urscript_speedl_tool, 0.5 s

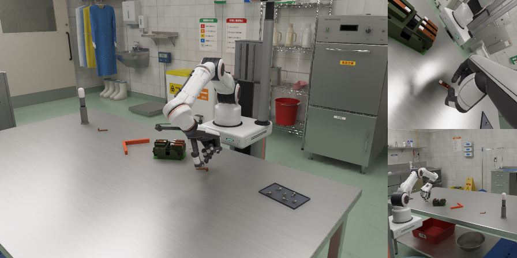R 44 572 1207, 22 97 -12, 49 0 87, 7, tips 25 46 154, 25 87 157, 9 62 105, -14 57 93, -30 55 84. Base. Camera 598, 0 33 95, 100 1 0

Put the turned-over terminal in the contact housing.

speedl(in_tool([0.034, 0.002, 0.020, 0.01, 0.02, 0.00]), a=5)
rq_move(242)
set_thumb([0.000, 0.000, 0.000])
set_index([0.000, 0.000, 0.000])
set_middle([0.000, 0.000, 0.000])
set_ring([0.000, 0.000, 0.000])
set_little([0.000, 0.000, 0.000])
set_base([0.000, 0.000, 0.000])
